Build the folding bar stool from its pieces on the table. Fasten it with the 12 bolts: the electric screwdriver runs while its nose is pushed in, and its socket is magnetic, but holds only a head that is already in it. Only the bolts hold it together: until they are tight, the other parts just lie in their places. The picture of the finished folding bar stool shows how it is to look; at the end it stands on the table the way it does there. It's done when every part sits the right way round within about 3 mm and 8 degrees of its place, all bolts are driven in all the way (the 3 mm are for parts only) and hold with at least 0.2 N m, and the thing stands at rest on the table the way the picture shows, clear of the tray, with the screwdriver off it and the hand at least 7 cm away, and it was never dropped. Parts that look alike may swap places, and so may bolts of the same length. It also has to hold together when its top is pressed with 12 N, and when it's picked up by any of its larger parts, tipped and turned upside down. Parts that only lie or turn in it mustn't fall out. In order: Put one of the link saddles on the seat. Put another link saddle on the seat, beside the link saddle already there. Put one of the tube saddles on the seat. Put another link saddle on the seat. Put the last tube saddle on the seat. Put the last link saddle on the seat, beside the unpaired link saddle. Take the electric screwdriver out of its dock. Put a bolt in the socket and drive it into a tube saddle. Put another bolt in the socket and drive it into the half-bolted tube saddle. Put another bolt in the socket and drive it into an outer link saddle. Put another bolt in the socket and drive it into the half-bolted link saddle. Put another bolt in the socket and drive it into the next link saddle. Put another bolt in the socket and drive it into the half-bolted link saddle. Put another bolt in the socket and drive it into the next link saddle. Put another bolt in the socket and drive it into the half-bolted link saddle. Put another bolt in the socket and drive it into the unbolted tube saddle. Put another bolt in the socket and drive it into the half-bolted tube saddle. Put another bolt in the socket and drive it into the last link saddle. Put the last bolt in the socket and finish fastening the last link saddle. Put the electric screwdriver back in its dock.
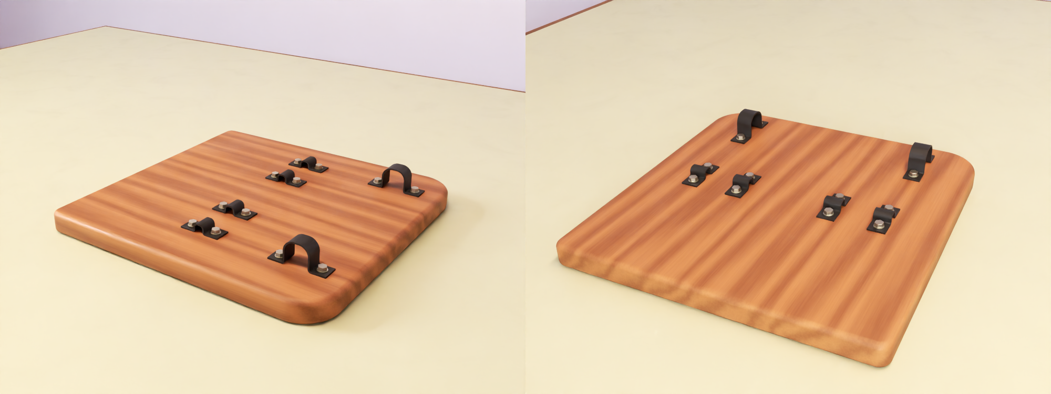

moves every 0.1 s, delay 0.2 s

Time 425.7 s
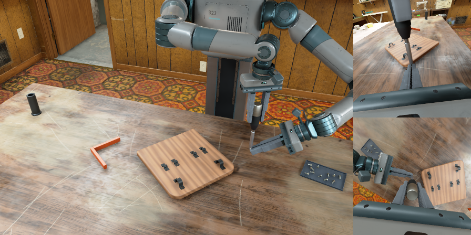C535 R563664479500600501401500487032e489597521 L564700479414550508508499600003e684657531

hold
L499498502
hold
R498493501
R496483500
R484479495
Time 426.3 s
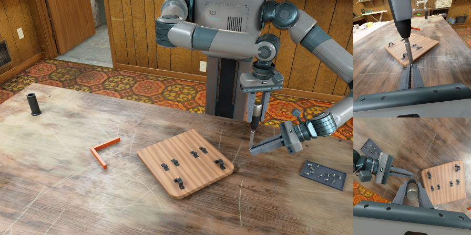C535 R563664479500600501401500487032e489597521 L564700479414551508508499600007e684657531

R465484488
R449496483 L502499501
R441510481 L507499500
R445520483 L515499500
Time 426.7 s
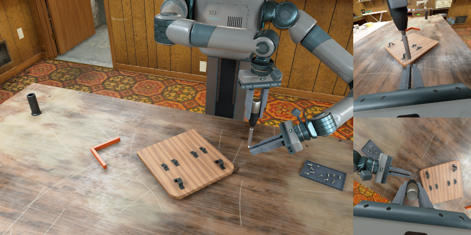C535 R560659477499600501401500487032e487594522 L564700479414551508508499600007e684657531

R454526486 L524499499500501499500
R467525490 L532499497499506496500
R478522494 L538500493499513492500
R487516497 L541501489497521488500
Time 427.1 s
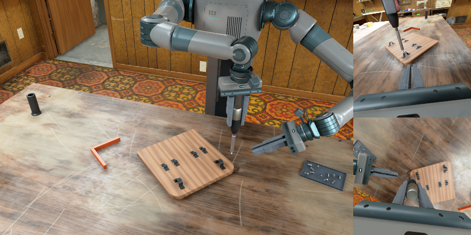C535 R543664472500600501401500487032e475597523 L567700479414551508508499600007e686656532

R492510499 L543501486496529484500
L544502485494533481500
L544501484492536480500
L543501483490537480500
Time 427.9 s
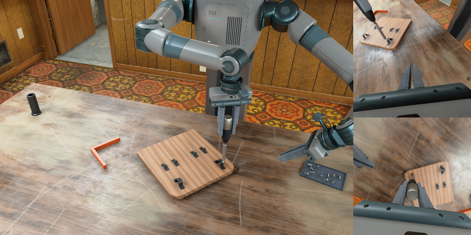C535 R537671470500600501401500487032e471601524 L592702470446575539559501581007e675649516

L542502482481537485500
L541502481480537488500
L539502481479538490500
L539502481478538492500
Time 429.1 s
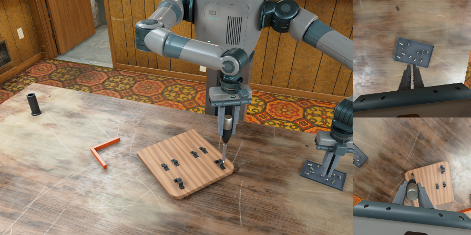C535 R537671470500600501401500487032e471601524 L627707453500600501597500477007e683636517

L510510500483532510500
L506508500487525509500
L504506501491517506500
L502503500495510504500
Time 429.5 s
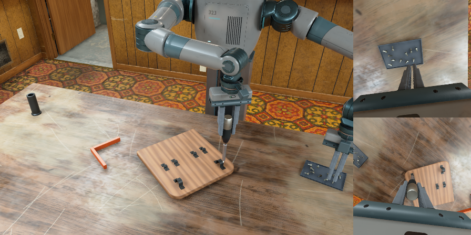C535 R537671470500600501401500487032e471601524 L632711452488598483582500443007e694631528

hold
L500500501
hold
hold
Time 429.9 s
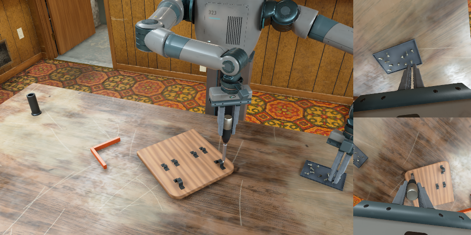C535 R537671470500600501401500487032e471601524 L633713451480595478573500431007e697628532

hold
hold
hold
hold
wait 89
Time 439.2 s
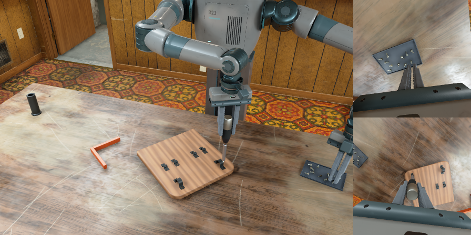C535 R537671470500600501401500487032e471601524 L633713452479595479572500431007e698628533

hold
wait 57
R500503501
R500508500
R500512500
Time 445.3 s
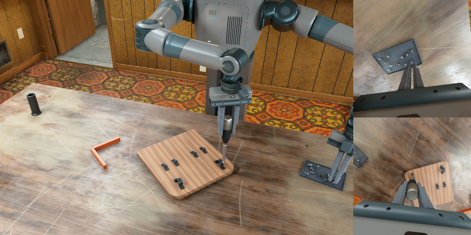C535 R537671470500600501401500487032e471601524 L633713452479595479572500431007e698628533

R500513500
R500511500
R500508501
R500504501
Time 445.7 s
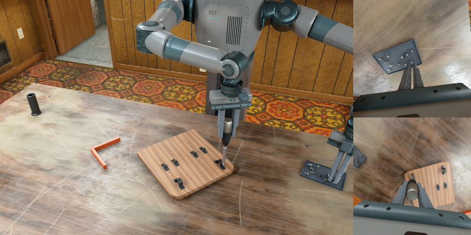C535 R537674469500600501401500487032e472603524 L633713452479595479572500431007e698628533

R499502502
hold
R499500501
R499500501
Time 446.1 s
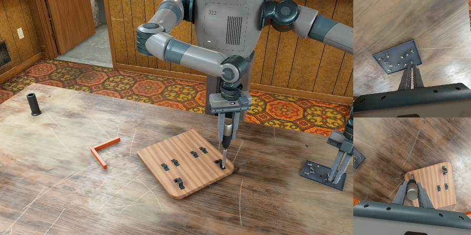C535 R538677469500600501401500487032e472605523 L633713452479595479572500431007e698628533

hold
R500500501
hold
hold
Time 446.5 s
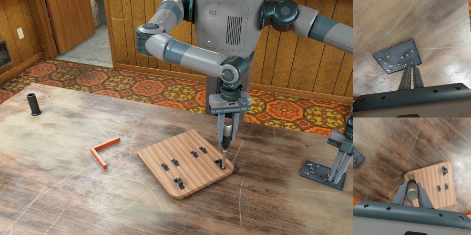C535 R537677469500600501401500487032e472605523 L633713452479595479572500431007e698628533

R499499502
hold
hold
hold
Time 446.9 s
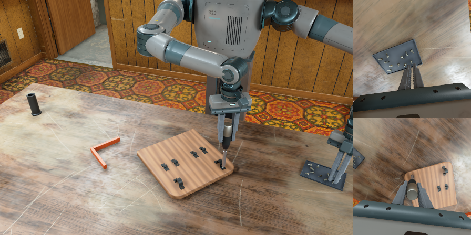C535 R538678469500600501401500487032e472605523 L633713452479595479572500431007e698628533

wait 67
L499499501
R500499501 L499503501
R500500501 L499506500
L499508500
L499508500
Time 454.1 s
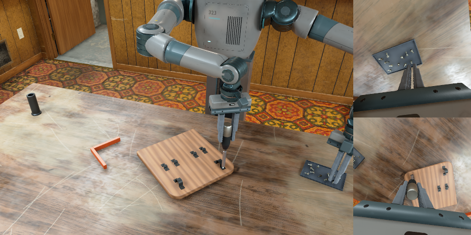C535 R537678469500600501401500487032e472605524 L633713452479595478572500431007e698628532

L499506501
L499504501
hold
L500501501
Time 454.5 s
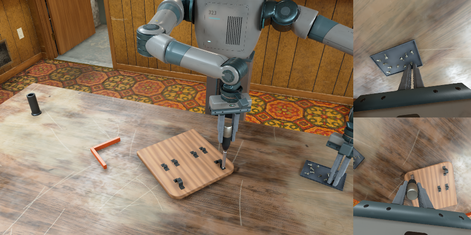C535 R538678469500600501401500487032e472606523 L633716451479595479572500431007e697630532

hold
hold
hold
hold
R499498501
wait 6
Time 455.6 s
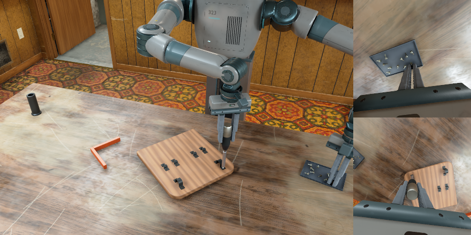C535 R537678469500600501401500487032e472606523 L633716451479595478572500431007e697630532

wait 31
R499499502 L500500501500500500493
hold
hold
hold
hold
R499499502
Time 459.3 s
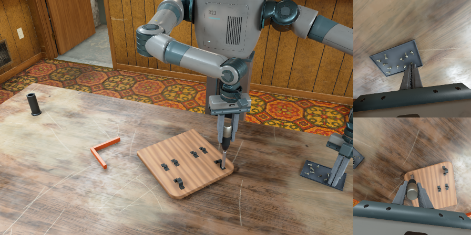C535 R537678469500600501401500487032e472606524 L633716451479595479572501431003e697630532

hold
hold
R499500502
hold
hold
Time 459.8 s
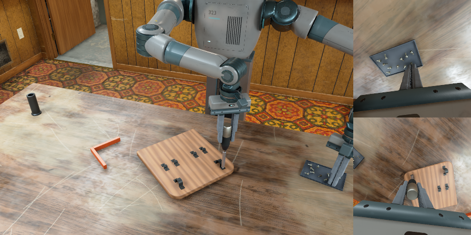C535 R537678469500600501401500487032e472606524 L633716451479595479572501431003e697630532

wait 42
L499499501
R500501501 L499494501
R500502501 L499487501
R500504501 L499477502500499499500
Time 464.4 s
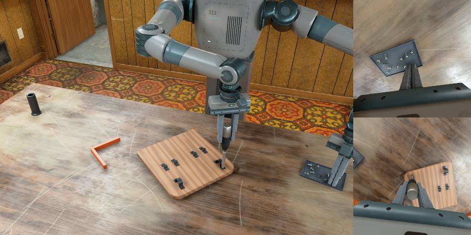C535 R537679469500600501401500487032e471606524 L633716451479595479572501431003e697630532

R499505501 L497469503501497499500
L489467506505490496500
R499504501 L479469508508483494500
R499504501 L470475510513475491500
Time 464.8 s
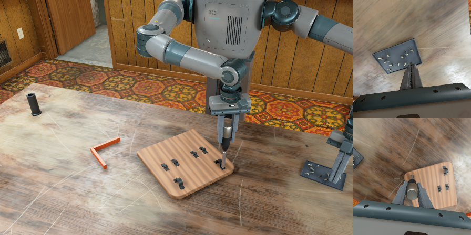C535 R537679469499600501401500487032e472606524 L633711451480595478573500432003e698628532

R499505501 L465483512516469490500e461522457
L462489515519466490500
R499505501 L460493517520464491500
L459494519521463493500
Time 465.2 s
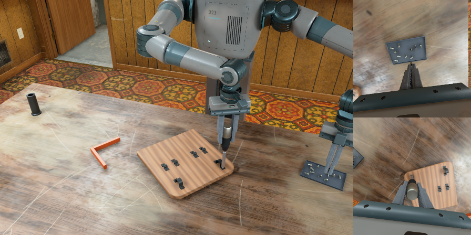C535 R537679469500600501401500487032e472606524 L626703454490598486586501449003e692631525

R500505501 L458495520522463495500
R500505501 L458496520523463497500
R500505501 L458496520523464499500
R500505501 L458497520523464502500
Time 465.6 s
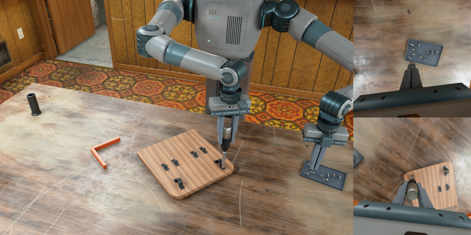C535 R537680469500600501401500487032e472607523 L614702459500600505599501485003e677638513

L457496520522463504500
L457496521521463506500
L456496521520463508500
L456496521520463511500
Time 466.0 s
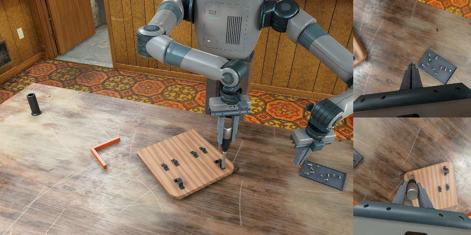C535 R537680469499600501401499487032e473607523 L603701464495597526598500518003e666643506

L456496521519463513500
L455496519517463515500e512518518
L455497518516463516500
L457497516514463518500
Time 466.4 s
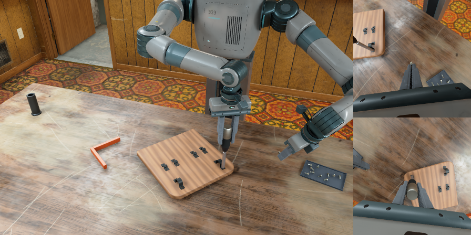C535 R537680469499600501401499487032e473607523 L589700471472587541581499558003e664648507

L459497513513463519500
L463498510510463521500
L468499508509463521500
L473499506506466520500
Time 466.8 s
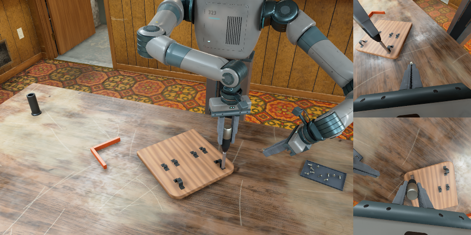C535 R537680469499600501401499487032e473607523 L577700476447575538558499582003e671654515

L479499504504470518500
L485498502502478513500
L490499502501486509500
hold
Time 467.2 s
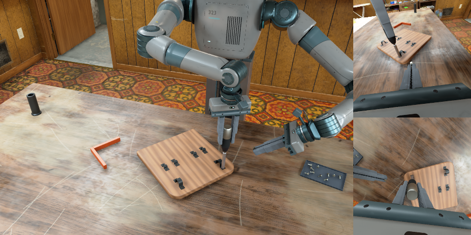C535 R537680469499600501401499486032e473607523 L566700479420557517521499598003e680659528

L496500502500497502500
L498499501
hold
hold
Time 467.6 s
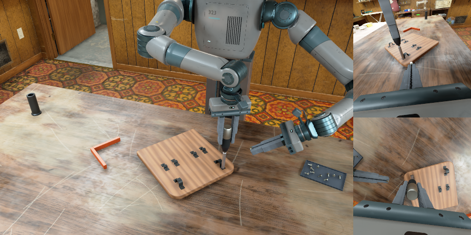C535 R537680469499600501401499487032e473607523 L564700479414551508509499600003e683661533

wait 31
R499500501
R499496501
R499488501
R499481501
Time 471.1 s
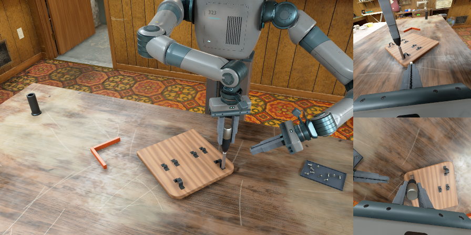C535 R537680469499600501401499487032e473607523 L564700479414551508508499600003e683661533

R499472501
R499465501
R500469502
R500475502
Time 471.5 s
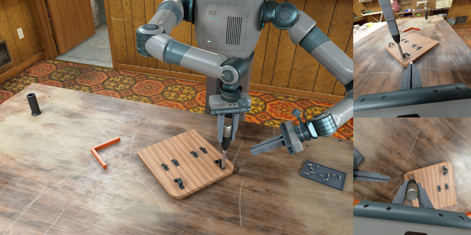C535 R537677469500600501401500487032e472605524 L564700479414551508508499600003e683661533

hold
hold
R499495502
hold
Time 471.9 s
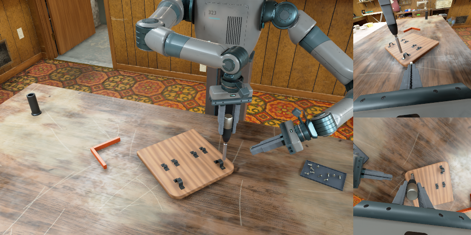C535 R537669469500600501401500487032e472600524 L564700479414551508508499600003e683661533

hold
hold
hold
R500498501
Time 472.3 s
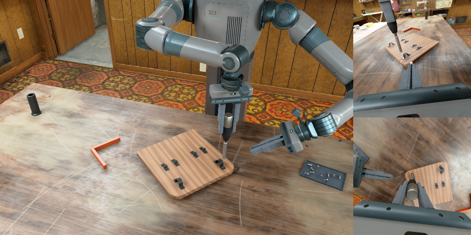C535 R537668469500600501401500487032e472600524 L564700479414551508508499600003e683661533

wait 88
R504493503500502500500
R511486506500505500500
R523475510500511500500
R535467513499518500500
R544466516499523500500
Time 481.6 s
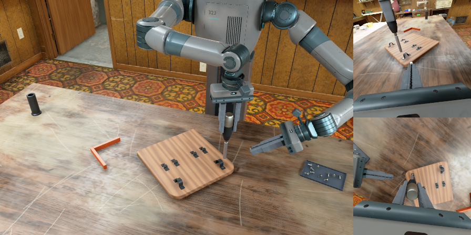C535 R538667470500600501401500489032e473599524 L564700479414551508508499600003e683661533

R549471519499526500500
R547483520500526500500
R542494518500524500500
R533503515500518500500
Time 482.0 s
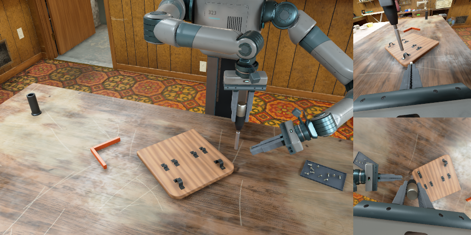C535 R550658473500600500400500509032e481593523 L564700479414551508508499600003e683661533

R522507511500512499500
R512507507
hold
R502501503
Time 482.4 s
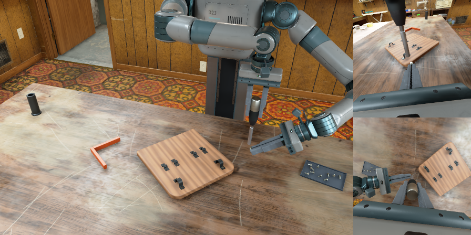C535 R562658478499600501405499530032e489592522 L564700479414551508508499600003e683661533

hold
hold
hold
hold
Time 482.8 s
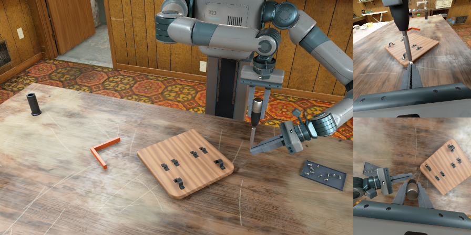C535 R563659478500600501405500533032e490593522 L564700479414551508508499600003e683661533

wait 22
R499502502
R499506502
R499508502
R499508502 L499498501
R499505502
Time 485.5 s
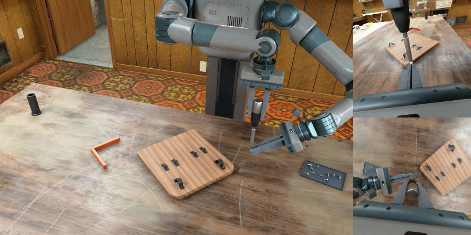C535 R563660479500600501405500532032e489594522 L564700479414551508508499600003e683661533

R499503502
R499501502
hold
hold
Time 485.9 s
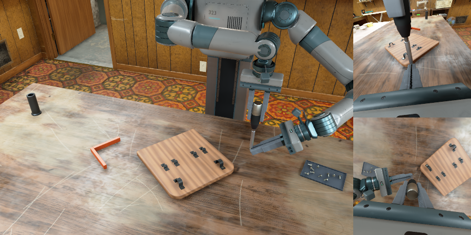C535 R563662479500600501405500532032e489595522 L564700479414551508508499600003e683661533

R499500502
R499501502
hold
R500501502500498500500
R500501502500495500500
R500501502500492500500
R499500501500491500500
R499500501500492500500
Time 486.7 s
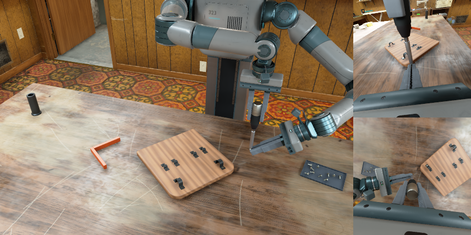C535 R563663479500600501405500531032e489595522 L564700479415551508508499600003e683661533

hold
hold
hold
hold
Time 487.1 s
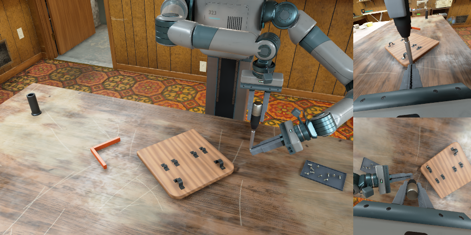C535 R563663479500600501403500523032e489595522 L564700479414551507508499600003e683661533

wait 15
R499501502500498500500
R499500502500495500500
R499500502500491500500
R499500502500488500500
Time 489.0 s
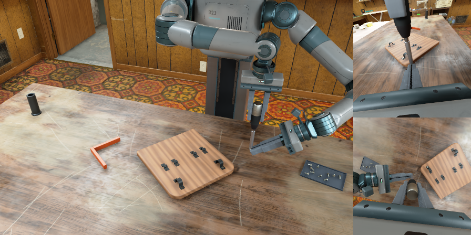C535 R563663479500600501402500522032e489595522 L564700479414551508508499600003e683661533

R499500502500489500500
R500499502
hold
hold
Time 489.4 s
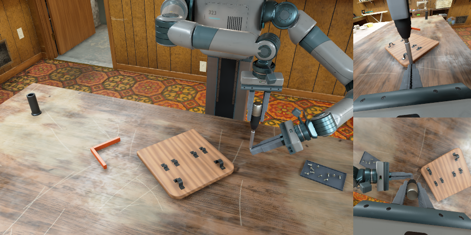C535 R563663479500600501401500511032e489596522 L564700479414551508508499600003e683661533

hold
hold
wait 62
L499499501500500500515
L499499501500500500506
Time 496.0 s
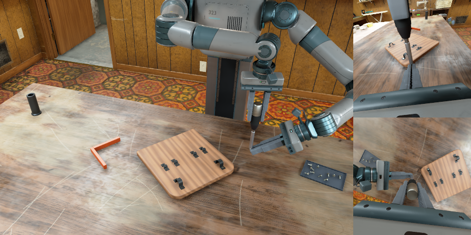C535 R563663479500600501400500509032e490596522 L564700479414551508508499600003e683661533

hold
hold
R499497501 L500499502
R498489501
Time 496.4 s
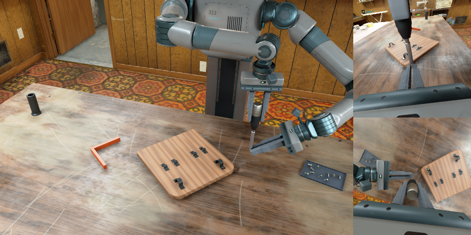C535 R563663479500600501400500509032e490596522 L564700479414551508508499600007e682661533

R494482501
R479480500
R462485500 L500499501
R446497499 L503498501
R438508499 L507498500
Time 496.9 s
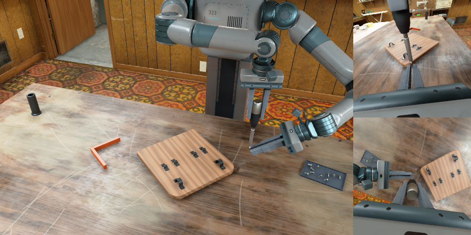C535 R562660479500600501400500509032e488594522 L564700479414551508508499600007e683661533

R439516500 L514498500500501499500
R444520501 L520498499500503498500
R455521501 L526499498499509495500
R466522502 L531500496498517492500
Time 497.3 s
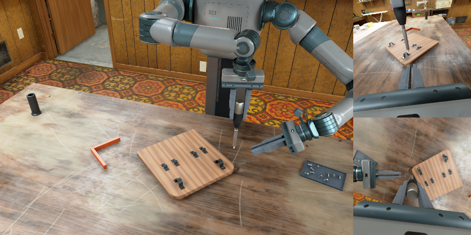C535 R545661478500600501400500509032e473594524 L565700479414551508508499600007e684660534

R478519501 L534501493497526488500
R487515501 L536501491495533484500
R493509501 L537501490493538482500
L537500489491541481500
